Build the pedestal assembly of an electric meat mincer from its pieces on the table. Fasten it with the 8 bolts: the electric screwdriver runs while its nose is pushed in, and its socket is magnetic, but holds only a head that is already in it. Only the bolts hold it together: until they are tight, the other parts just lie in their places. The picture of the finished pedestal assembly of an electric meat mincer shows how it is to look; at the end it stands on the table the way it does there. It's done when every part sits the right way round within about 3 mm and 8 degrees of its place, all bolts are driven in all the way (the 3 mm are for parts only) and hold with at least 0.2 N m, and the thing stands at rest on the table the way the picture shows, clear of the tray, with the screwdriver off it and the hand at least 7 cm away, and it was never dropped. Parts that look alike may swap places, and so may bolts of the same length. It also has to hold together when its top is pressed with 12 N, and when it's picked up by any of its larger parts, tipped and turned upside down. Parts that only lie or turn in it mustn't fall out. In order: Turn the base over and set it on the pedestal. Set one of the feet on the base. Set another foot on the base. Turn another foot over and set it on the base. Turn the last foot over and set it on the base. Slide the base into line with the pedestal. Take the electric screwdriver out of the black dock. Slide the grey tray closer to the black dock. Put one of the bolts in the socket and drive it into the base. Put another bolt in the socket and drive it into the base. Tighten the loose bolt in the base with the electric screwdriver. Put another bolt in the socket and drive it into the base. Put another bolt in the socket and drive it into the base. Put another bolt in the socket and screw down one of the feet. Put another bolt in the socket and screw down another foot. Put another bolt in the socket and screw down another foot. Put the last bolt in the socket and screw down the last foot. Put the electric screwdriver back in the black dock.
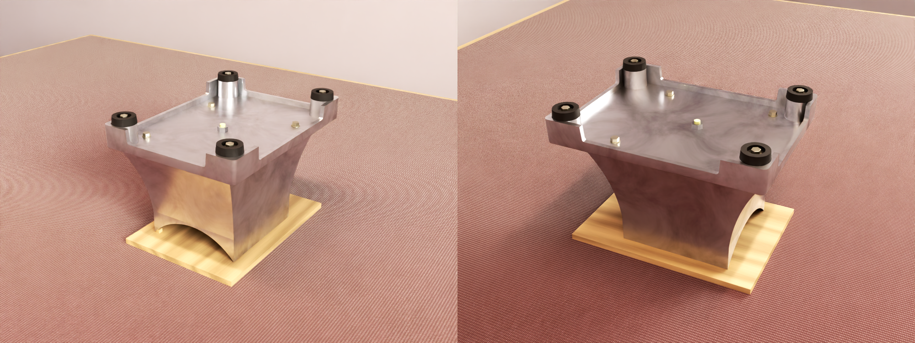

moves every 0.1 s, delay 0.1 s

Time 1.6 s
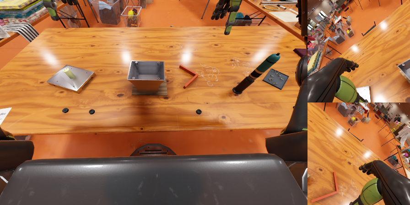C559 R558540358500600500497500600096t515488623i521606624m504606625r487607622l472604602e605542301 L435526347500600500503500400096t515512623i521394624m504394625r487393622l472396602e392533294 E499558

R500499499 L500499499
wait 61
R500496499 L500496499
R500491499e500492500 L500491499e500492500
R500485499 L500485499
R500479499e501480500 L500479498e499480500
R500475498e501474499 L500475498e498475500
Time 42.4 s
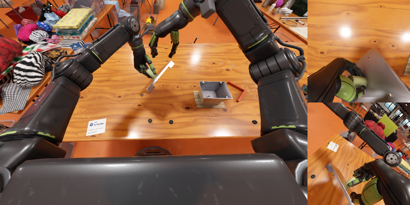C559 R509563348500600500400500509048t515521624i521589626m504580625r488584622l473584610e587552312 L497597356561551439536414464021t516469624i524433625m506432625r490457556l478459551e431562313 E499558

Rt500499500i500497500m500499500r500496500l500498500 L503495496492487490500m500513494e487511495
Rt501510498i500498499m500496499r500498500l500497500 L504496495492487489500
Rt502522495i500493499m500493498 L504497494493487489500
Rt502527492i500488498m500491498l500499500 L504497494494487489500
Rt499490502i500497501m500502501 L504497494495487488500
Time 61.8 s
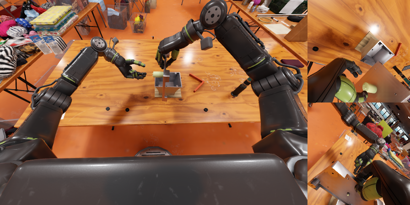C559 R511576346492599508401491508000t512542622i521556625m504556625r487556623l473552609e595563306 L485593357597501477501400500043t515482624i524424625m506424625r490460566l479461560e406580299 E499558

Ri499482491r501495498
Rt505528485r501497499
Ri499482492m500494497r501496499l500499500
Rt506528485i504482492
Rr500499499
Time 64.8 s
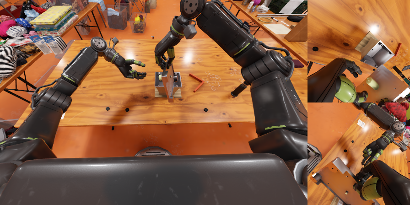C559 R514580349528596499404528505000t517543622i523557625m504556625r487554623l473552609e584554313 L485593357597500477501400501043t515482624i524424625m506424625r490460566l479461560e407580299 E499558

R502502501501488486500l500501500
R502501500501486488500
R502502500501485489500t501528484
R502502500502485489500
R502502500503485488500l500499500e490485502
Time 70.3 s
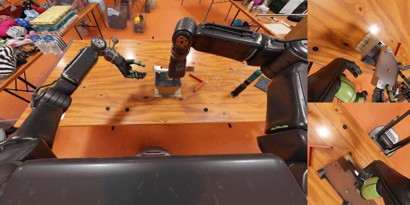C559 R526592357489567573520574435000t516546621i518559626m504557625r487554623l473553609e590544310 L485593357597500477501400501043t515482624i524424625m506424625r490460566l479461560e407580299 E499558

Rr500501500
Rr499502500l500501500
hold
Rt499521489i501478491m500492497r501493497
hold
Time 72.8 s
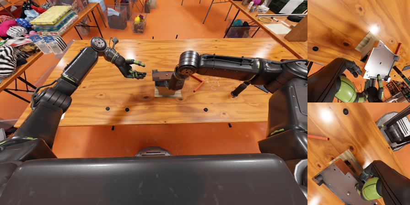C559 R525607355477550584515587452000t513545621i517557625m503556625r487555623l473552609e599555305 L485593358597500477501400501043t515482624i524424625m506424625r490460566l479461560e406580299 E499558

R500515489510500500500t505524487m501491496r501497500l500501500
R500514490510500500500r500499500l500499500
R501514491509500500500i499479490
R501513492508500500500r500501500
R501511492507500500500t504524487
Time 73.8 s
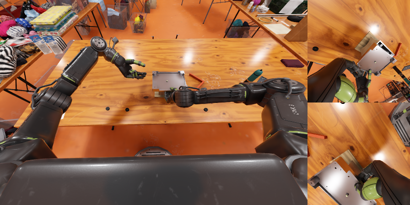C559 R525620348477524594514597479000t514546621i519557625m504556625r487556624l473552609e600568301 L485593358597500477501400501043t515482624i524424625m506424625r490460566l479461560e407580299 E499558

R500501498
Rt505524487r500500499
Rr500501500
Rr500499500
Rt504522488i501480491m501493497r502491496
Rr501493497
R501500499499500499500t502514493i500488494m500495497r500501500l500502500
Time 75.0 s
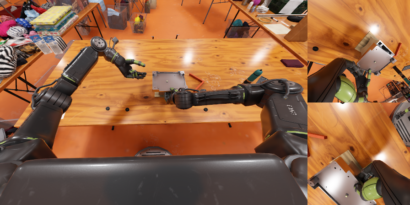C559 R525621348478523595515597480000t515544622i520557625m503557625r487557624l473554609e600570301 L485593358597500477501400500043t515482624i524424625m506424625r490460566l479461560e407580300 E499558

Rt500493501i500505500m500505500r500508499l500507500
Rt500490502i501505500m500505500l500507500
Rt500491502i502504500r500505499l500508500
Rt500494501l500505500
Rt500496500m500501500r501499499
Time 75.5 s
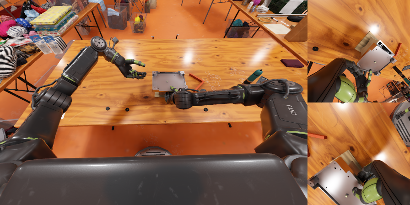C559 R525621348478523595515597480017t515532624i520565626m504564625r487567622l473565609e600570301 L485593358597500477501400500043t515482624i524424625m506424625r490460566l479461560e407580299 E499558

hold
Rt500494500i500505500m500506500r500504500l500506500
hold
Rt500496500
hold
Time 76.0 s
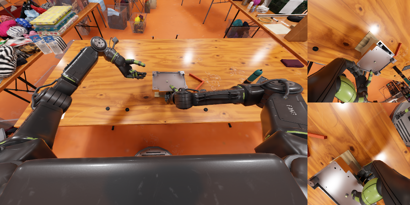C559 R525621348478523595515597480029t515525624i521569626m504570625r487570622l473572609e600570301 L485593358597500477501400501043t515482624i524424625m506424625r490460566l479461560e407580299 E499558

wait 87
Li500499500
Lt499505501i499494501m499507497
Lt499514502i496484502m499521485
Lt500522500i495478500m499530465
Lt500523498i494481498m500522458
Lt500516497i495487497m501509469
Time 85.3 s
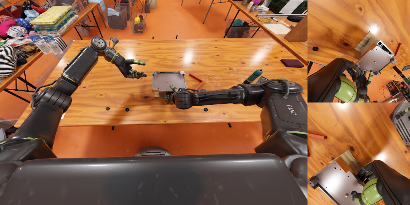C559 R525621348478523595515597480031t514524624i521570626m504571625r487571622l473573609e600570301 L485593358597500477501400501051t514493626i521411627m505440614r490460566l479461560e407580299 E499558

Lt500508498m501503488
Lm501501495
hold
hold
hold
Lt500492501i500504501
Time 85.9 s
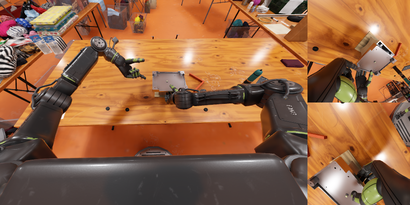C559 R525621348478523595515597480031t514524624i521570626m504571625r487571622l473573609e600570301 L485593358597500477501400500070t515512623i515396624m507457575r490460566l479461560e407580299 E499558

Lt500484500i500512501
Lt500484497i500512500
Lt500487492i500508498
Lt501487484i500510487
Lt501489486i501512482
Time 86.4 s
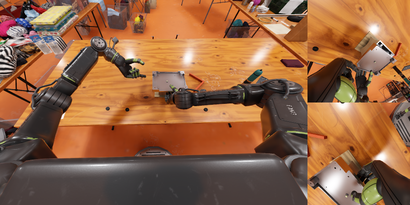C559 R525621348478523595515597480031t514524624i521570626m504571625r487571622l473573609e600570301 L485593358597500477501400501044t515493620i515410625m507457575r490460566l479461560e407580299 E499558

Lt501490491i501510486
Lt500497497i501507494
Lt500497499i500503499
Lt500499500i500502499
Lt500494499i501506498m500500498r500500499l500500498
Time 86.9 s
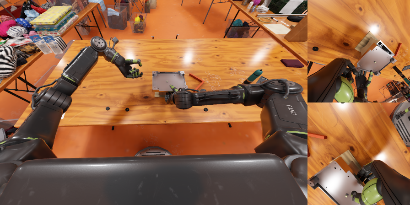C559 R525621348478523595515597480031t514524624i521570626m504571625r487571622l473573609e600570301 L485593358597500477501400501024t516480606i516426608m507457575r490460566l479461560e407580299 E499558

Lt501489497i502511496m500500497r500500497l501500497
Lt501488497i502512496m500500497
Lt500504501i499495502m500500502r500500502l500500502
Lm500500502r500500502l500500502
Lr500500502
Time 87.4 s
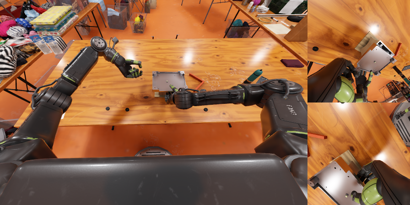C559 R525621348478523595515597480031t514524624i521570626m504571625r487571622l473573609e600570301 L485593358597500477501400500009t517470604i518436605m507457572r490460564l479461557e407580299 E499558

Ll500500501
hold
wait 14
R500499498 L499500499501501500500
R500499492498500500500 L497502498504503501500
R501499486497500500500 L496505496507506503500
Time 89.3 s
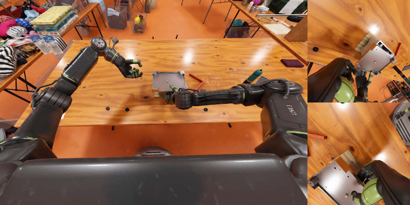C559 R525621348478524595515597480031t514524624i521570626m504571625r487571622l473573609e600570301 L485593358597501476501400499021t517478606i517427607m507457574r490460566l479461560e407580299 E499558

R501498484497500499500e500496501 L493507494511510504500
R501498483496501499500 L492509493513512504500
R499494484494501499500 L491510493513512504500
R498489485492501498500 L491510494513511505500
R498479488489501497500 L492509494513511505500
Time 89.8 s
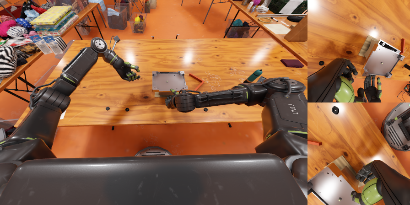C559 R526620339479533592517594471031t514524624i521570626m504571625r487571622l473573609e600568302 L480599354590515459506403478021t517478606i517427607m507457574r490460566l479461560e406580299 E499558

R499472491485502496500 L492508494513512505500
R500468493483502496500 L492509494513512504500
R500469494484501496500 L492510493514512504500
R500476496487501496500 L491510493514512505500
R499484497491501497500 L491510493513512505500
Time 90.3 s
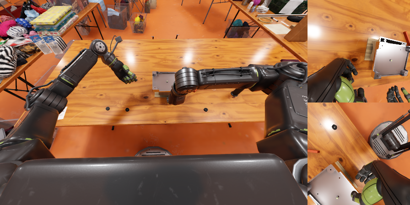C559 R526607335484557580522581446031t514524624i521570626m504571625r487571622l473573609e598557306 L475605351578534447506412453021t517478606i517427607m507457574r490460566l479461560e403579298 E499558

L492510493513512504500
R499497499 L492510493513511504500
R500499499 L493510494513511505500
L493509493513512505500
L493509492513512504500
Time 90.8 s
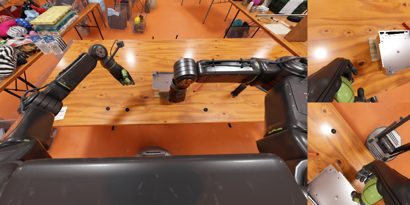C559 R525604334486562577523578441031t514524624i521570626m504571625r487571622l473573609e596554307 L470612348561554442500427432021t517478606i517427607m507457574r490460566l479461560e400580295 E499558

L493510491514512504500
L492510491514511505500
L492509491513511505500
L492510492513512504500e489498491
L492510492513512504500
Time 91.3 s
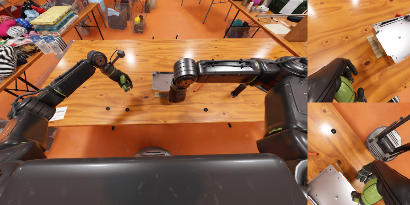C559 R525604334486562577523578442031t514524624i521570626m504571625r487571622l473573609e596554307 L465619344543573446488446417021t517478606i517427607m507457574r490460566l479461560e394581290 E499558

L492509491513512504500
L492509491513512505500
L492510491513511505500
L492510492513511504500
L492510492513512504500
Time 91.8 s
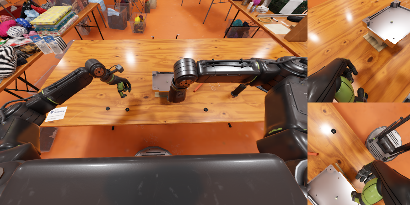C559 R525604334486562577523578442031t514524624i521570626m504571625r487571622l473573609e596554307 L460625340525587459473465410021t517478606i517427607m507457574r490460566l479461560e388580284 E499558

L493510491514512505500
L493510490514512505500
L492511489513512504500
L492511489513511504500
L492510489513511504500
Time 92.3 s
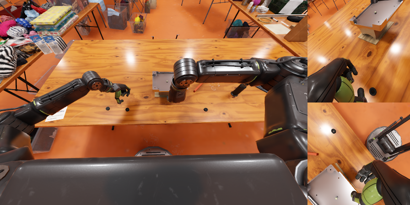C559 R525604334486562577523578442031t514524624i521570626m504571625r487571622l473573609e596554307 L455632336510597478454485412021t517478606i517427607m507457574r490460566l479461560e382581275 E499558

L492510490513512504500
L492510492512511504500
L494508494510509504500
L496505495507506503500
L498502497503503501500
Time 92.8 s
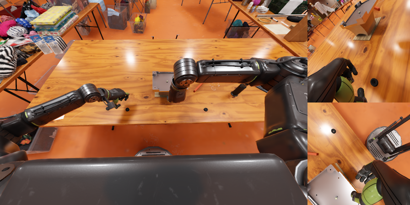C559 R525604334486562577523578442031t514524624i521570626m504571625r487571622l473573609e596554308 L450637333500600498439499421021t517478606i517427607m507457574r490460566l479461560e378580267 E499558

L500500499
hold
hold
L501499499
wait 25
L502503498
L505509496
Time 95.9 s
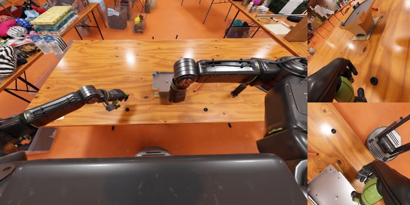C559 R525604334486562577523578442031t514524624i521570626m504571625r487571622l473573609e596554308 L450638333500600500438500422021t517478606i517427607m507457574r490460566l479461560e377580266 E499558

L509515494501500500500
L511520493
L510521493
L507517496
L504513498
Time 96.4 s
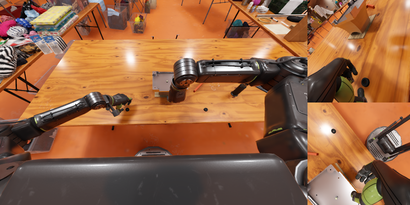C559 R525604334486562577523578442031t514524624i521570626m504571625r487571622l473573609e596554308 L454647331500600500438500422021t517478606i517427607m507457574r490460566l479461560e380585265 E499558

L501511498
L500508498
hold
hold
hold
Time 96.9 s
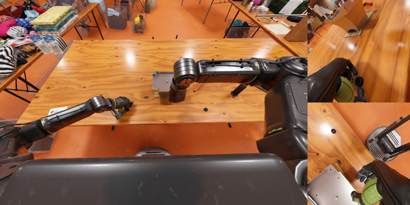C559 R525604334486562577523578442031t514524624i521570626m504571625r487571622l473573609e596554308 L455652330500600500438501422021t517478606i517427607m507457574r490460566l479461560e381588265 E499558

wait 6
L501500499
Lt500499500i500501500
Lt500497500i500503500m500500499r500500499l500500499
Lt501495499i501505499m500500497r500500497l500500497
Lt501494498i501506498m500500497l501500497
Lt501495499i501505499m500500497r500500497l501499497
L500499500t500496499m500500497r500500497l501499497
Lt500497500i500503500m500500497
